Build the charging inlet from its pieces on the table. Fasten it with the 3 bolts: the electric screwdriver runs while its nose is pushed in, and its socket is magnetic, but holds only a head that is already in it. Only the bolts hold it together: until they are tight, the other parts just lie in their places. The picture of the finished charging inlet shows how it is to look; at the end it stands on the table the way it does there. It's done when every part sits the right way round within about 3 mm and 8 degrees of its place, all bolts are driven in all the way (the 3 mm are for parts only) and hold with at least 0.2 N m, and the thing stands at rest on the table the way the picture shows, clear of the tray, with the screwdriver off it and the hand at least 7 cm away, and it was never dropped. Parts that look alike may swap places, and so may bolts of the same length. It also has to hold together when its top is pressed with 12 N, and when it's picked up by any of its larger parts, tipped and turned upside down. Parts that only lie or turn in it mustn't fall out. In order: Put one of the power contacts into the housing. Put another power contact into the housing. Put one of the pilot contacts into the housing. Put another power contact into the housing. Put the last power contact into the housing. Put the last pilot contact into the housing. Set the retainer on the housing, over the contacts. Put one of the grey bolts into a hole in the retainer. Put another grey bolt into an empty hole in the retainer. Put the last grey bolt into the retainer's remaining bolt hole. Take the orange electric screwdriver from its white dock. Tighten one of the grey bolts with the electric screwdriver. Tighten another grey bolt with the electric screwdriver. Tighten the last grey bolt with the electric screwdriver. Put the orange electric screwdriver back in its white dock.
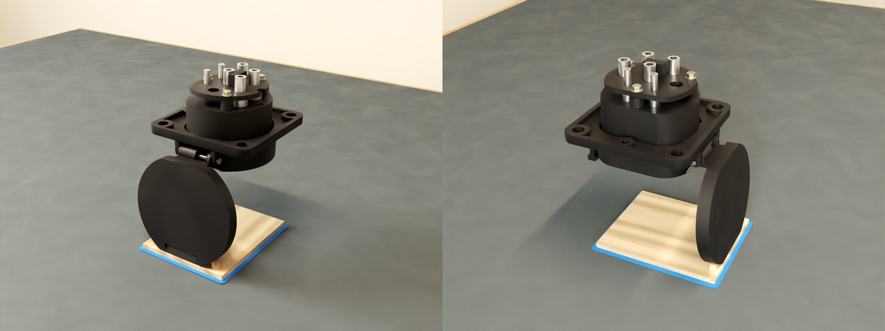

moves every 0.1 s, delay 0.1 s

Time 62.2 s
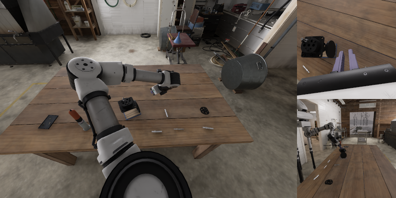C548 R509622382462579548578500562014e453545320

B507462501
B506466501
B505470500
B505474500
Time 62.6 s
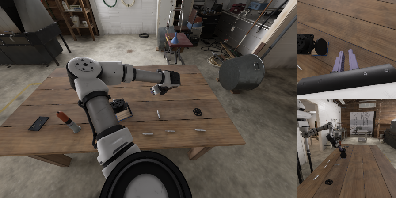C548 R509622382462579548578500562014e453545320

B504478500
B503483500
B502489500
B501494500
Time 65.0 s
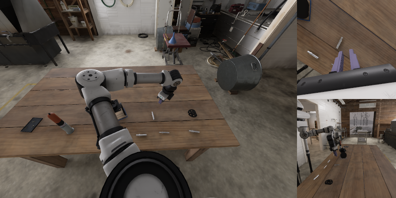C548 R526635365488599510560499580018e451563323

R533522472486487478500
R533521473487487477500
R533521472488487476500
R533520472489487475500
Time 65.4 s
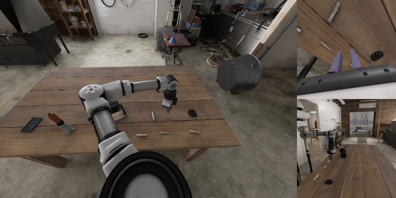C548 R540644353520598491544499590024e445581320

R533520473490488475500
R533519474491488474505
R533519474493487474500e489561462
R531518476494488476500
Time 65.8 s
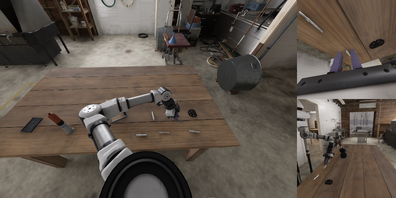C548 R554652342555582485526500597024e440604308

R528519480495490480500
R522520486497493486497
R515519492
R508515497500499498500
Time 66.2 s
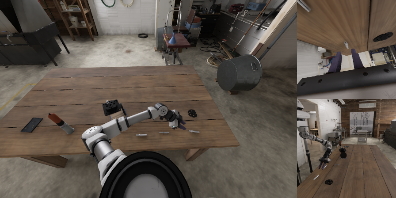C548 R564660335576565490513500599029e441620297

R504508499500500500507
hold
hold
hold
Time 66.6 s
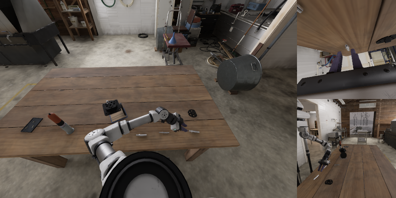C548 R566663334576564490513500599026e442621297

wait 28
R501501500
R508505499
R514508498
R517510498
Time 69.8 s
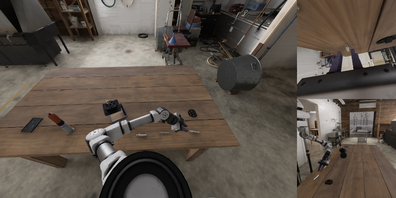C548 R569665334576564490513500599026e444622299

R516510498
R512509499
R507508499
R504507499
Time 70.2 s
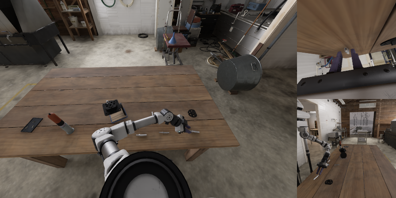C548 R574669333576564490513500599026e448624301

R503506499
R502504500
hold
hold
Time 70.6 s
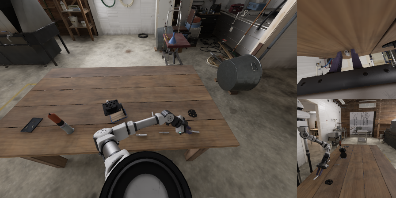C548 R575671333576564490513500599026e449625301

R500500500500500500474
hold
hold
hold
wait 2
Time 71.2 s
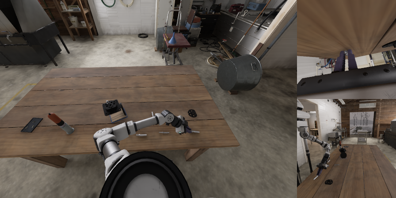C548 R575671333576564490513500599009e449625301

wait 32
R500498500
R500489500
R497479500e496494503
R484474503501503505500
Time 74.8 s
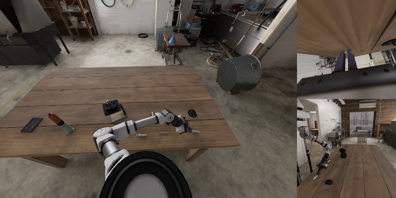C548 R575666333576565490513500599009e448623302

R470475505502507509500
R457478508502510513500
R450481509502511516500
R447482509503512517500e483458508
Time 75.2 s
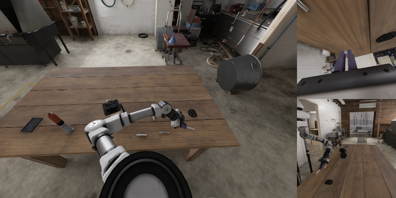C548 R559657336562577484525501597009e441608306

R447482510504512517500
R446482510504512517500
R444483510504511517500
R444483511504511517500
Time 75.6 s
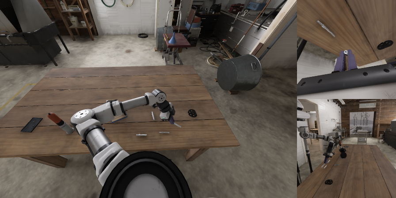C548 R536649340539590480540503592009e434591307

R445482511505511517500
R445480511505512517500
R444480511505512517500e491465492
R444480512506511517500
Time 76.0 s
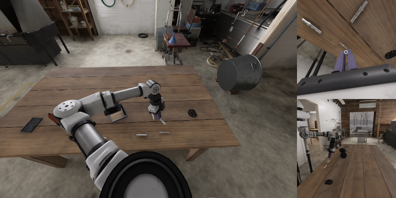C548 R513642344514598483553507584009e430576305

R444481513507510516500
R444482513507510516500
R445480514507511516500
R445479514507511516500
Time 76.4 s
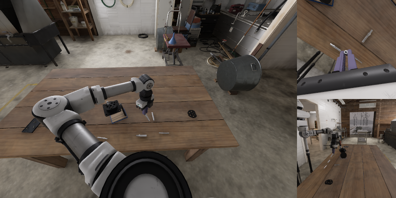C548 R490636349489599493563512576009e426564299

R446479514508510516500e493474480
R445479514508509516500
R446479514508509515500
R451480513508509514500
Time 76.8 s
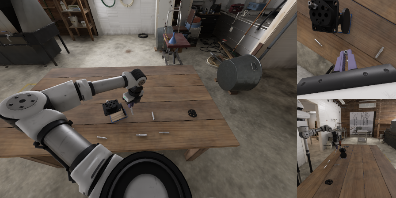C548 R468625355468594507570519569009e423551290

R457483510508508512500
R464484509507506510500
R469486509506505508500
R471487509506505508500
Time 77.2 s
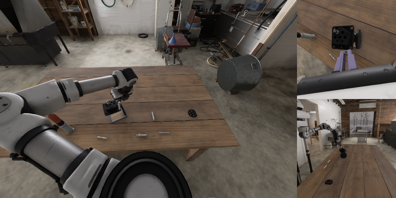C548 R452618359456587520573523564009e421545281

R472488508506505508500e495497483
R472487507506505508500e491509482
R472489507506505507500e490513482
R474497506506504507500
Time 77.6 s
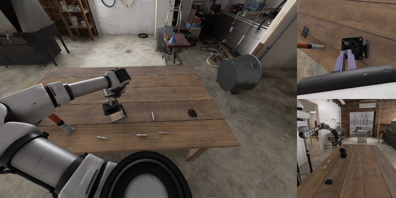C548 R440613363448580530575526560009e418546274

R479506505505503506500
R488513503503502504500
R495515502
R500511500
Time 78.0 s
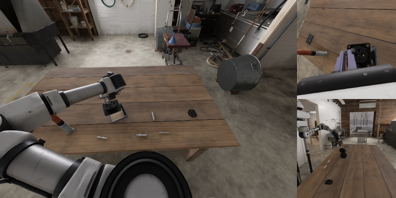C548 R434618364445575535576528559009e417549272

hold
hold
hold
hold
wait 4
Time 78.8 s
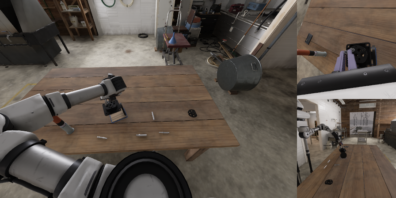C548 R434619364445575535576527559009e417549272

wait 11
R500502500
R501505501499500500500
R501506501
R501506500
R500506500
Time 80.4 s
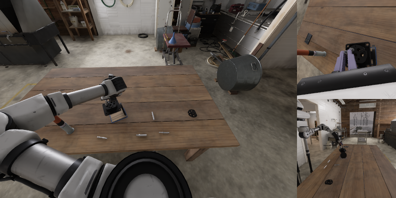C548 R434621364445576535576528559009e417550273

R500505500
R500504501
R500503500
R500502500
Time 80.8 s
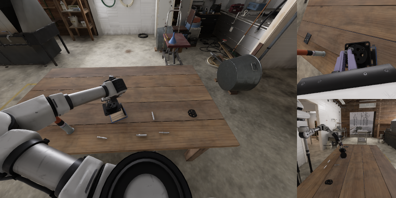C548 R434623364445576535576528559009e417551274

R500502500
R501502501
R502502501500500499500
R501501501501500498500e498506496
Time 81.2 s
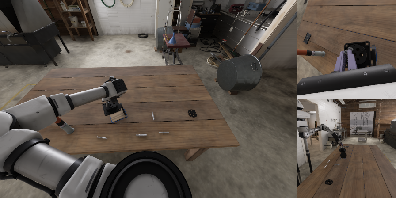C548 R435623364445576535576528559009e417552274

R500500500503500496500
R499500498505500494500
R498500498506500493500
R497501498505500493500
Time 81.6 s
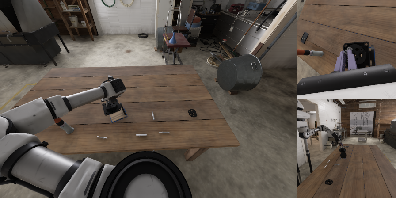C548 R434623364449577538577521561009e415554268

R497502498504500494500
R497502497504500494500
R497502497505500495500
R497502497505500495500
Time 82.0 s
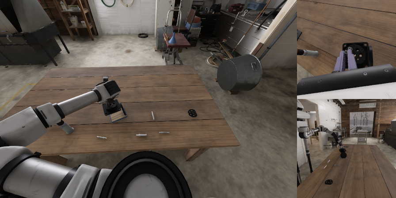C548 R433623363456579543578510561009e413557261

R497503498504500495500
R497503498503500496500
R497504498502500497500
R498505499
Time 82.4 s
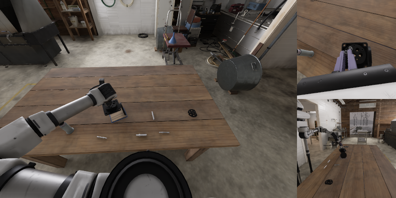C548 R432624362461579548579501562009e412560256

R499506499
R500506499500500500500
R500506500
R499506500
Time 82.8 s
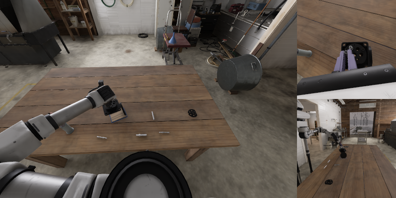C548 R432627362462579548579500562009e411561256

R499506500
R499506500
R500506500
R500506500
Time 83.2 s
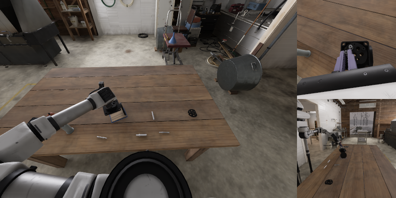C548 R431629362462579548579500562009e411563256

R500506500
R500506500
R500506500
R500504500
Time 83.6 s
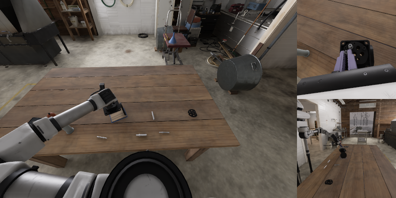C548 R432632362462579548579500562009e411564257

R500503500
R499503500
hold
hold
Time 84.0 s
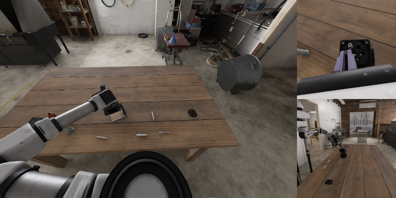C548 R431632362462579549579500562009e411565257

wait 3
R499503500499500500515
R499503500499500500505
hold
hold
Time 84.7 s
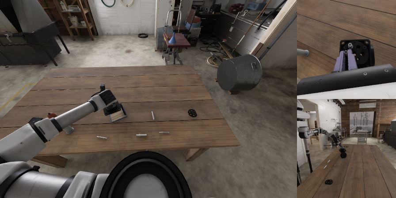C548 R431633362462579548579500562024e411565257

hold
hold
hold
hold
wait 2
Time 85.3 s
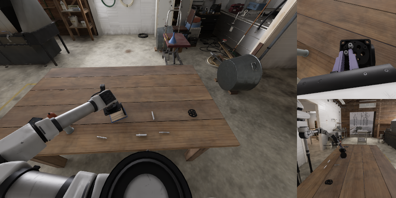C548 R431633362462579548579500562014e411565257

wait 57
R501496500
R503487498
R505478494500499500500
R507472488499496499500e501486493
R507476485498491497500
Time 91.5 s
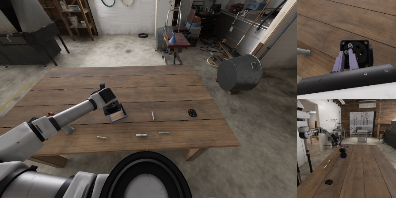C548 R433627360462579547578500562014e412560255

R505491486496483494500
R503505487494476492504
R502510488493473491500
R503510487494473491500
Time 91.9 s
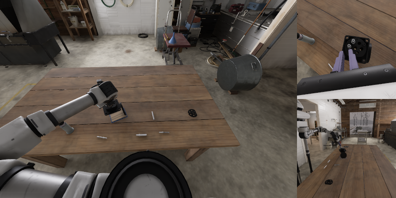C548 R435624354459585532559499581014e412559261

R503510487495473491500
R503511487496473490500
R503510488497473490500e500515508
R504510489498473490500
